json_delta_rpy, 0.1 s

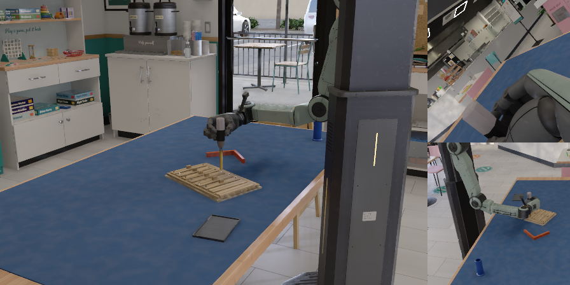R 149 450 173, -98 9 -18, 10 99 -5, 23, tips 18 35 148, 30 77 150, 8 78 149, -14 52 67. Base. Camera -1552 682 637, 95 -12 -28, -12 -99 -1

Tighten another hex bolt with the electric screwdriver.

{"arm": {"position": {"x": 0.0, "y": 0.0, "z": -1.2}, "grip": 0.07}}
